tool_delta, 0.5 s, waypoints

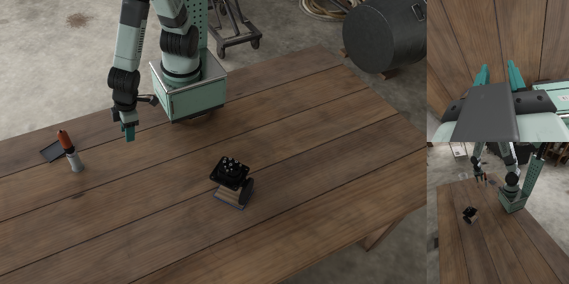R -269 870 753, -12 99 -5, -46 -1 89, 40. Camera 1113, 1 77 64, 100 -2 0

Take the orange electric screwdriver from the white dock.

R551532495495496541504
